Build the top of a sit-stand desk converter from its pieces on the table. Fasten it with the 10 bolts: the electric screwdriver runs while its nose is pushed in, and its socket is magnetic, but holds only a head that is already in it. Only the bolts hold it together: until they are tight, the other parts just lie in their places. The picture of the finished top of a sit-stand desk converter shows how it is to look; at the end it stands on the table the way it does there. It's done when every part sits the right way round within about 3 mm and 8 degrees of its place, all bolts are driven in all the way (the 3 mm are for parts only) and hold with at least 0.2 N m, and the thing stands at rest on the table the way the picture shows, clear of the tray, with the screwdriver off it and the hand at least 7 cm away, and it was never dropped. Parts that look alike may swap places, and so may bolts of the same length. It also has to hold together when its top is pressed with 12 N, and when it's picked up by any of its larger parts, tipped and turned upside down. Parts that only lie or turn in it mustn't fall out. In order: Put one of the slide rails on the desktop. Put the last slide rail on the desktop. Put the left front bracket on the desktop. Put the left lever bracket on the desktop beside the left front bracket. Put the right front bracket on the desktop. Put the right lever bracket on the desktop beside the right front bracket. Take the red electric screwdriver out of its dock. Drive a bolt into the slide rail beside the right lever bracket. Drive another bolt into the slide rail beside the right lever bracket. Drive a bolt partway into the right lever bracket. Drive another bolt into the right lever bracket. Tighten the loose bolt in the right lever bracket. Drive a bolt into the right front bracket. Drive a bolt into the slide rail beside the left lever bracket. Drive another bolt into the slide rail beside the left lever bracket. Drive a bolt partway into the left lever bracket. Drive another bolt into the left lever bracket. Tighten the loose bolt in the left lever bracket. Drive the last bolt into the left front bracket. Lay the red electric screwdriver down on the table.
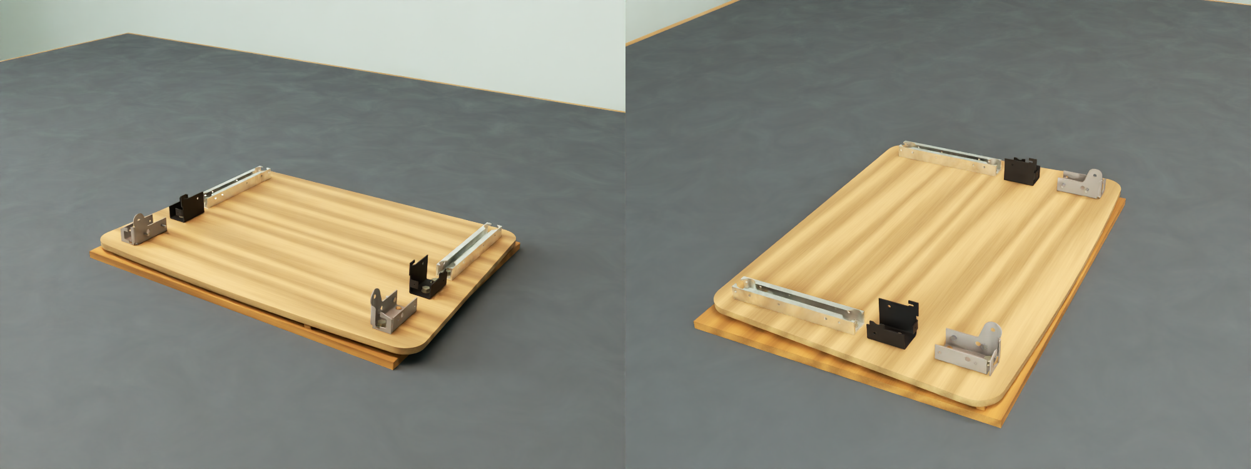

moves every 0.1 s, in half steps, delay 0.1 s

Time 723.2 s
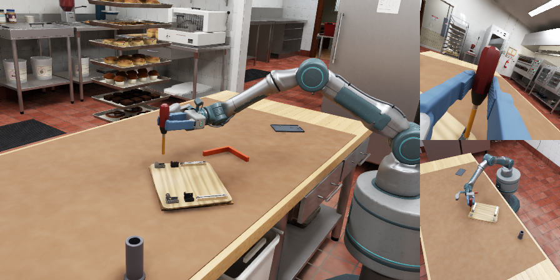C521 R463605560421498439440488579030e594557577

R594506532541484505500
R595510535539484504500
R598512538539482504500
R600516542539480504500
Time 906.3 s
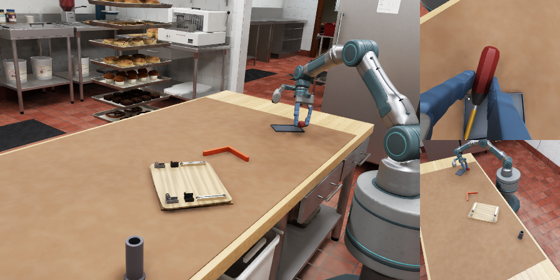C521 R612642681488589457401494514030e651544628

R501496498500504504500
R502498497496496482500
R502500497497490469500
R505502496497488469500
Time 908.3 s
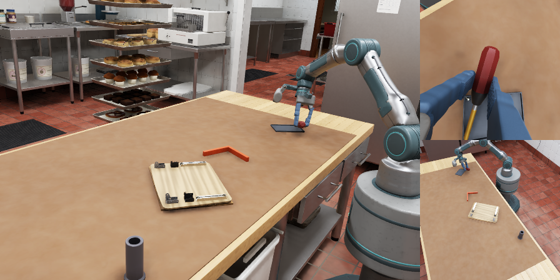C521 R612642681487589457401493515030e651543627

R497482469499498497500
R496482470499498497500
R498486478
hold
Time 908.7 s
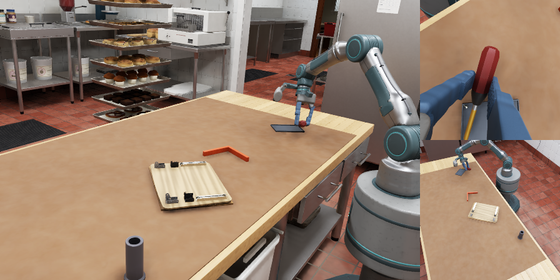C521 R611639675489589456401495514030e651539623

hold
hold
hold
hold
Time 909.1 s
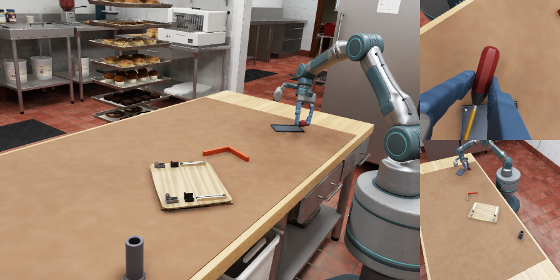C521 R611638674489589456401495514030e651538623

hold
hold
hold
hold
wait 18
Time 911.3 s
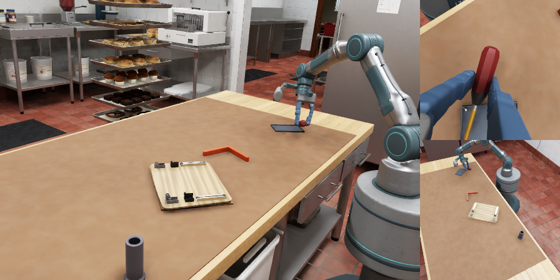C521 R611638674489589456401495514030e651538623

hold
hold
hold
hold
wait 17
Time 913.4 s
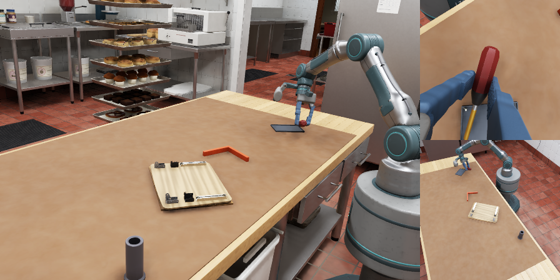C521 R611638674489589456401495514030e651538623

hold
hold
hold
hold
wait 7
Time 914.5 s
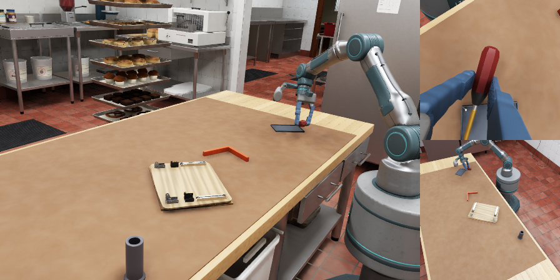C521 R611638674489589456401495514030e651538623

hold
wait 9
R499496497
R497486494
R492472486
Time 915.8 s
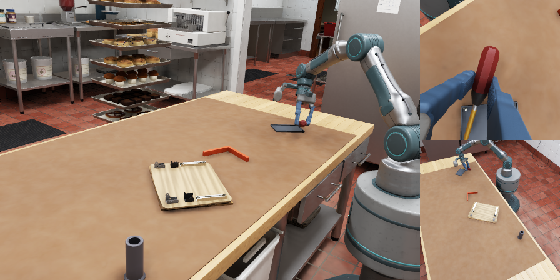C521 R610638674489589456401495514030e651538622

R484454471
R477442455499500502500
R466444438495500504500
R457458421491500509500
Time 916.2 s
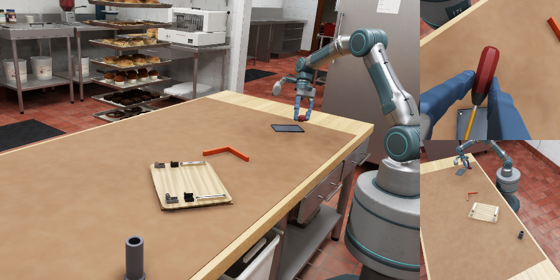C521 R606629667488589456401494514030e651533617

R449474410489500512500
R445480405488500514500
R445482405486500513500
R446482408486500513500
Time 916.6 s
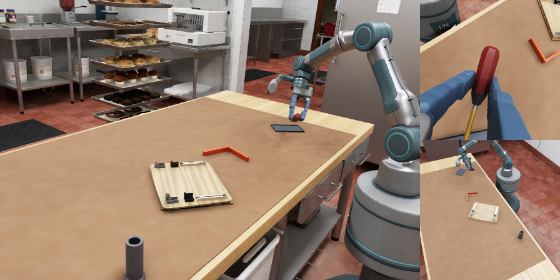C521 R595624648481584449402487515030e650527608

R445482410486500513500
R443480409486500513500
R443478409484502512500
R443478409483502509500
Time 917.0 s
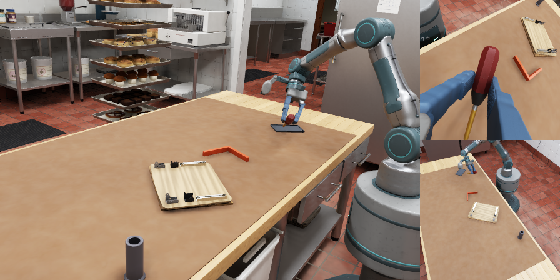C521 R583621630474577442403480517030e648523600

R444478412483500509500
R446480413483500509500
R445480414483500511500
R446480413483500511500
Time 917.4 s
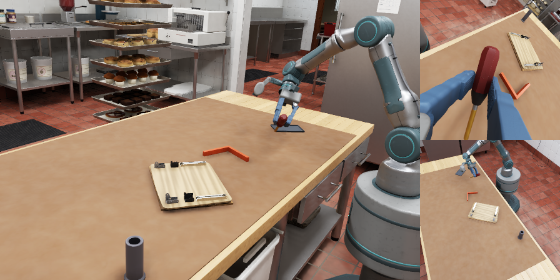C521 R571617611469568433405476520030e645521594

R443480413482500508500
R441480412483502506500
R443480413481500505500
R447480413480500507500
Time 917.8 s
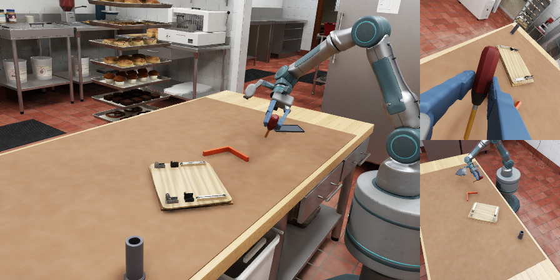C521 R559614593465557426406473523030e640521590

R447482418480500507500
R446484420481502505500
R447484422482500504500
R449484423482500504500
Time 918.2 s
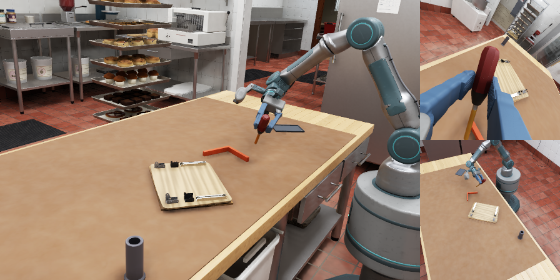C521 R547611575463545419407473527030e634523586

R446484424482500504500
R443484422480500503500
R441482421478500502500
R442482420478500502500
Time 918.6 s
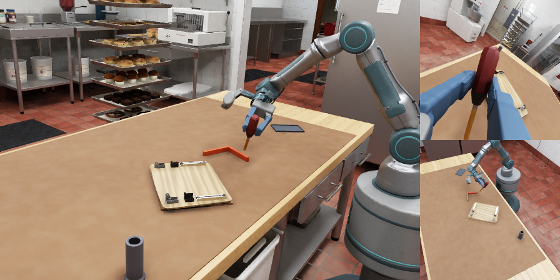C521 R535608559463534413408475529030e627526582

R440484419479500500500
R440486419479500500500
R441490421479500500500
R443492425479500500500
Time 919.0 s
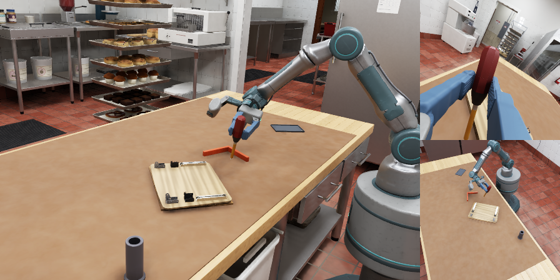C521 R522605542464521409407480532030e617531577

R441492426480500498500
R439492425479500497500
R439494425479500497500
R438494427479500497500
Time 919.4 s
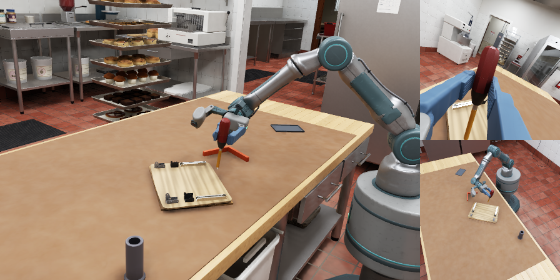C521 R509604526465508407407487533030e606539571

R438490427480500496500
R438492427480500496500
R439494429480500496500
R440498435482500495500
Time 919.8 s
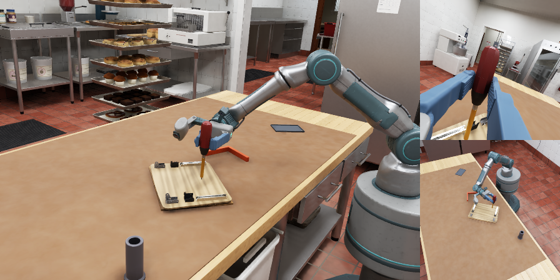C521 R495603510467496406406494534030e596550564

R457504451486500497500
R474510469490502497500
R489514487
R499514497
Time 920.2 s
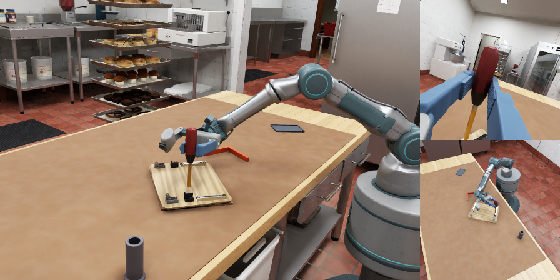C521 R486605501466488407406500534030e589561558

R502514501
R502510501
hold
hold
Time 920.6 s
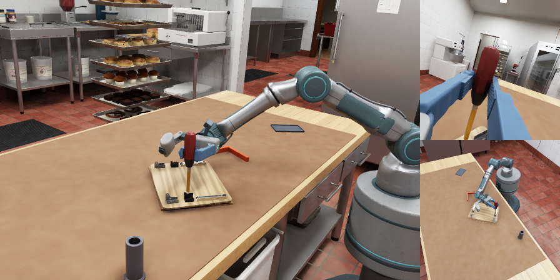C521 R486609500466488407406500534030e588563558

hold
hold
hold
hold
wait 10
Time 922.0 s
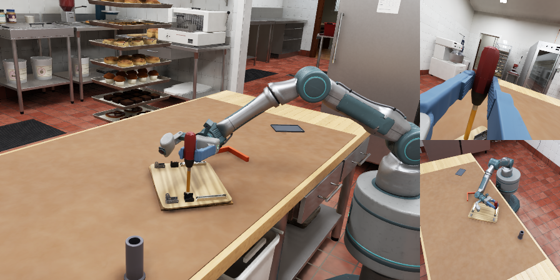C521 R486609500466488407406500534030e588563558

hold
hold
hold
hold
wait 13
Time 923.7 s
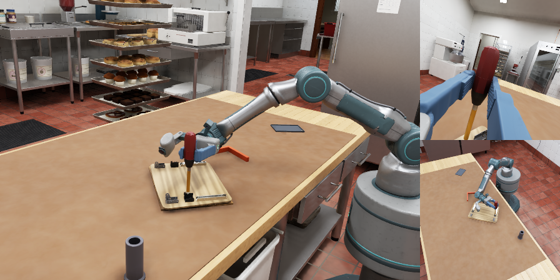C521 R486609500466488407406500534030e588563558

hold
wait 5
R503498499
R503504499
R503508499
